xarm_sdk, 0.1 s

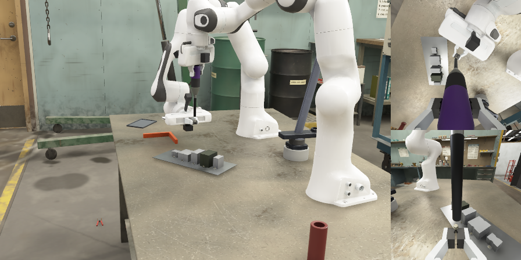R 389 -166 885, -17 98 0, 98 17 0, 3. L 385 -154 1093, 1 -1 -100, -75 -66 0, 37. Camera 793 1524 1346, -23 -93 -27, -97 23 1
right.set_servo_cartesian([388.7, -166.4, 885.3, 61.8, -89.8, -141.8])
right.set_gripper_position(28)
left.set_servo_cartesian([385.3, -154.1, 1092.8, -179.9, -0.5, -48.8])
left.set_gripper_position(391)

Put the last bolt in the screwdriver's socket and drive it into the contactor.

right.set_servo_cartesian([388.7, -166.3, 885.1, 63.1, -89.8, -143.1])
right.set_gripper_position(59)
left.set_servo_cartesian([385.0, -155.2, 1097.2, -179.8, -0.5, -48.8])
left.set_gripper_position(0)
